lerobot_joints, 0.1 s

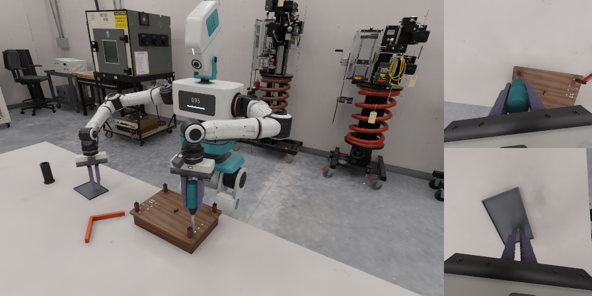R joints 66 66 -85 93 -96 64 150, 478 -354 26, 13 15 -98, -83 55 -2, 11. L joints 94 42 -90 83 -87 92 57, 532 247 194, 0 -1 -100, 26 -97 1, 37. Torso joints 358. Base. Camera 1070 628 687, -81 -42 -40, -48 88 4
{"right_j1.pos": 66.1, "right_j2.pos": 65.5, "right_j3.pos": -84.7, "right_j4.pos": 93.1, "right_j5.pos": -96.1, "right_j6.pos": 63.7, "right_j7.pos": 150.2, "right_grip.pos": 9, "left_j1.pos": 93.9, "left_j2.pos": 41.8, "left_j3.pos": -90.5, "left_j4.pos": 83.2, "left_j5.pos": -87.4, "left_j6.pos": 92.3, "left_j7.pos": 56.5, "left_grip.pos": 29, "t1.pos": 357.6, "forward.pos": 0.0, "left.pos": 0.0, "turn_left.pos": 0.0}

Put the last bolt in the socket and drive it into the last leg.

{"right_j1.pos": 68.3, "right_j2.pos": 65.2, "right_j3.pos": -86.1, "right_j4.pos": 93.1, "right_j5.pos": -95.9, "right_j6.pos": 65.4, "right_j7.pos": 136.9, "right_grip.pos": 9, "left_j1.pos": 93.7, "left_j2.pos": 42.0, "left_j3.pos": -90.6, "left_j4.pos": 83.5, "left_j5.pos": -87.8, "left_j6.pos": 91.9, "left_j7.pos": 56.5, "left_grip.pos": 0, "t1.pos": 355.8, "forward.pos": 0.0, "left.pos": 0.0, "turn_left.pos": 0.0}
